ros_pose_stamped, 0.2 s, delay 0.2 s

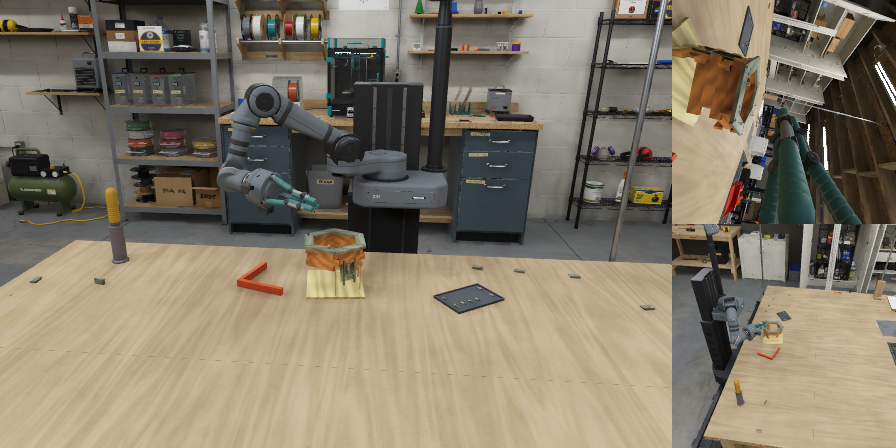R 432 -189 205, 50 86 -11, -70 47 54, 8. Base. Camera 1677 -6 595, -94 -9 -33, -10 100 0
pose: {position: {x: 0.4319, y: -0.1890, z: 0.2051}, orientation: {x: -0.177, y: 0.723, z: 0.484, w: 0.461}}
gripper: {position: 0.0081}
base: {forward: 0.0000, left: 0.0000, turn_left: 0.000}

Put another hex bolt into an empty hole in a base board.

pose: {position: {x: 0.4331, y: -0.1878, z: 0.1819}, orientation: {x: -0.170, y: 0.695, z: 0.504, w: 0.484}}
gripper: {position: 0.0042}
base: {forward: 0.0000, left: 0.0001, turn_left: 0.000}
